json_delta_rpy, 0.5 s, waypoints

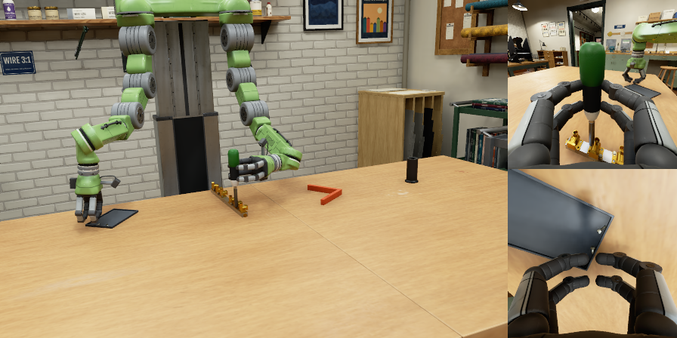R 496 -448 779, -2 -10 -100, 97 -24 0, 8, tips 18 -12 130, 18 12 131, -18 12 130, -18 -12 131. L 582 -5 892, 38 -92 2, -92 -38 -1, 21, tips 19 18 145, 18 -19 145, -18 -19 145, -18 19 145. Base. Camera 1858 -417 1242, -91 34 -25, 36 93 -5

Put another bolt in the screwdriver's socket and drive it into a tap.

{"right": {"position": {"x": 0.5, "y": 0.0, "z": -0.2}, "thumb": {"thumb_x": 0.0, "thumb_y": 0.1, "thumb_z": 0.6}, "index": {"index_x": 0.0, "index_y": 0.3, "index_z": 0.1}, "middle": {"middle_x": 0.0, "middle_y": 0.2, "middle_z": 0.1}, "ring": {"ring_x": 0.0, "ring_y": 0.4, "ring_z": -0.2}}, "left": {"position": {"x": -1.7, "y": -0.2, "z": -5.1}, "rotation": {"roll": 0.2, "pitch": 0.0, "yaw": 0.0}, "grip": 0.05, "thumb": {"thumb_x": -0.4, "thumb_y": -30.6, "thumb_z": -16.9}, "index": {"index_x": -1.0, "index_y": 43.3, "index_z": -27.1}, "middle": {"middle_x": -1.0, "middle_y": 42.8, "middle_z": -27.0}, "ring": {"ring_x": -1.0, "ring_y": -44.2, "ring_z": -28.5}}, "base": {"forward": 0.1, "left": 0.0, "turn_left": 0.0}}
